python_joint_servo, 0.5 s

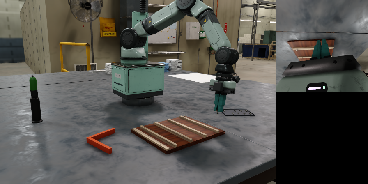R joints -28 58 -17 87 12 37 86, 531 97 86, 2 -13 -99, 98 21 0, 6. Camera 1164 -663 371, -85 48 -22, 50 87 0
arm.servo_j([-0.481, 1.019, -0.297, 1.520, 0.206, 0.646, 1.509])
arm.gripper.move(0.006)

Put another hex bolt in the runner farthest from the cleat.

arm.servo_j([-0.599, 1.226, -0.536, 1.290, 0.162, 0.840, 1.825])
arm.gripper.move(0.000)
